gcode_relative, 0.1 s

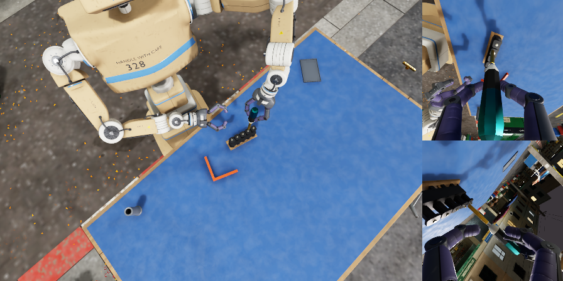R 386 195 180, 35 92 -18, -57 36 74, 40, tips 0 -29 130, 0 28 131. L 460 275 252, 12 -34 -93, 93 36 -2, 23, tips 0 19 145, 0 -21 146. Base. Camera 715 -10 1136, -27 8 -96, 46 88 -5

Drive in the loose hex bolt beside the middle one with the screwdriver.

T1 G91 G1 X0.0 Y0.0 Z0.0 A0.0 B0.0 C0.0 S39.5
T2 G91 G1 X2.2 Y-4.1 Z2.3 A0.0 B0.0 C0.0 S7.5
